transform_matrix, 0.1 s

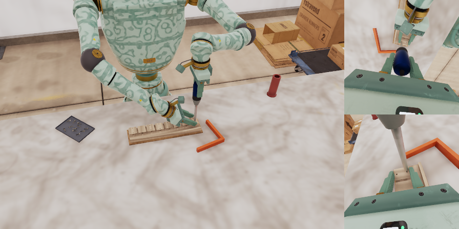R 470 132 791, 0 81 -59, 100 0 -1, 40. L 486 142 965, -1 0 -100, -100 -1 1, 37. Base. Camera 1365 -165 1711, -71 16 -69, 22 98 0
right matrix: 0.008 1.000 -0.004 0.470 0.591 -0.001 0.806 0.132 0.806 -0.009 -0.591 0.791; gripper: 0.040
left matrix: 0.005 -1.000 -0.008 0.486 -1.000 -0.005 -0.003 0.142 0.003 0.008 -1.000 0.965; gripper: 0.037
base: 0.000 0.000 0.000

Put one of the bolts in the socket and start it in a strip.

right matrix: 0.004 1.000 -0.003 0.470 0.589 0.000 0.808 0.132 0.808 -0.005 -0.589 0.792; gripper: 0.000
left matrix: 0.006 -1.000 -0.003 0.485 -1.000 -0.006 -0.004 0.142 0.004 0.004 -1.000 0.965; gripper: 0.027
